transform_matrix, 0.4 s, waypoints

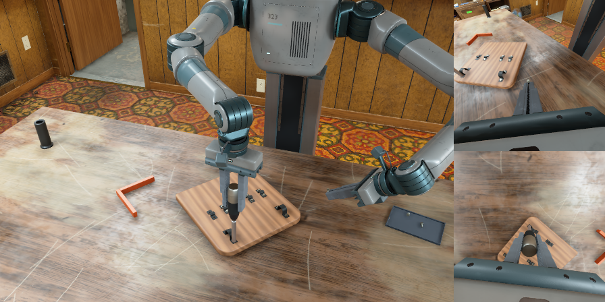R 756 13 162, 0 0 -100, -13 -99 0, 31. L 544 243 80, -30 -70 -64, -92 39 0, 3. Base. Camera 1486 259 857, -77 -28 -57, -33 94 -1
right matrix: 0.992 -0.127 -0.002 0.756 -0.127 -0.992 -0.001 0.013 -0.002 0.002 -1.000 0.162; gripper: 0.031
left matrix: -0.248 -0.921 -0.300 0.544 -0.594 0.390 -0.704 0.243 0.765 0.004 -0.644 0.080; gripper: 0.003
base: 0.000 0.000 0.000

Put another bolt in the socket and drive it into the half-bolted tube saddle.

right matrix: 0.992 -0.127 -0.003 0.756 -0.127 -0.992 -0.002 0.012 -0.003 0.003 -1.000 0.158; gripper: 0.022
left matrix: 0.093 -0.985 0.147 0.540 -0.514 -0.173 -0.840 0.228 0.853 0.003 -0.522 0.079; gripper: 0.000
